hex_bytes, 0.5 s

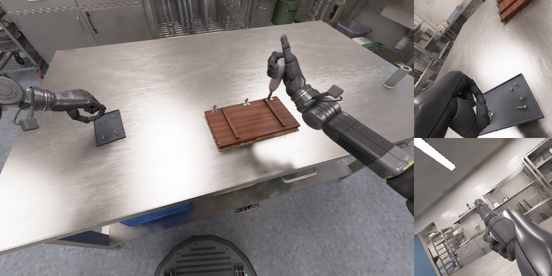R 158 272 462, -96 -3 26, 24 -49 83, 0, tips 67 94 80, 22 39 74, 5 35 70, -11 31 66, -28 41 73. L -373 443 398, 8 98 18, -80 17 -58, 0, tips 17 -39 106, 19 -52 108, 6 -43 71, -10 -40 63, -22 -40 57. Base. Camera 490, 1 81 58, 100 -1 0

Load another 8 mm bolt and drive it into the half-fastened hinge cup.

99298681D7ED8328DDFFF8008008008008008008018037F48008008008008008009A07A67319FE700BFEFFF800800800800800800800800800800800800800800800800800800
